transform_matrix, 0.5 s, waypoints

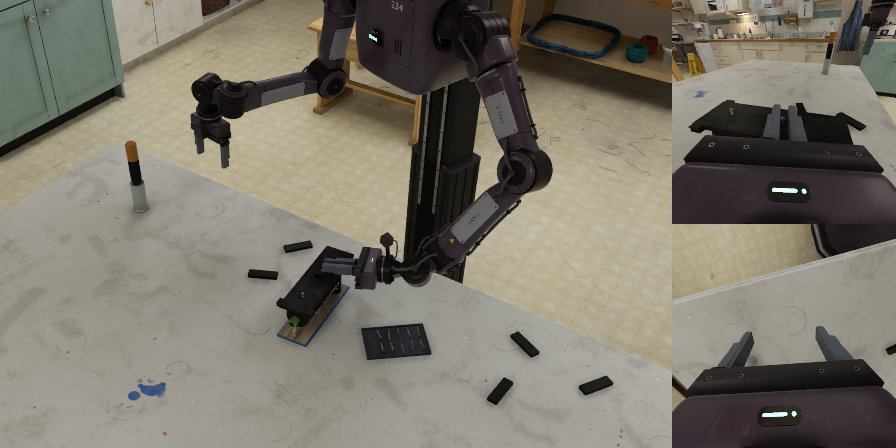R 408 -380 152, 1 -2 -100, -17 99 -2, 90. L 414 142 114, 63 -77 -10, -77 -63 -10, 10. Base. Camera 1302 1258 1332, -50 -62 -61, -78 62 1
right matrix: -0.986 -0.169 0.014 0.408 -0.169 0.985 -0.021 -0.380 -0.010 -0.023 -1.000 0.152; gripper: 0.090
left matrix: -0.017 -0.773 0.635 0.414 -0.141 -0.626 -0.767 0.142 0.990 -0.102 -0.098 0.114; gripper: 0.010
base: 0.000 0.000 0.000

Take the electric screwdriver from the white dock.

right matrix: -0.771 -0.619 0.148 0.442 -0.636 0.750 -0.181 -0.392 0.001 -0.233 -0.972 0.159; gripper: 0.085
left matrix: -0.012 -0.773 0.634 0.404 -0.137 -0.627 -0.767 0.202 0.991 -0.096 -0.098 0.150
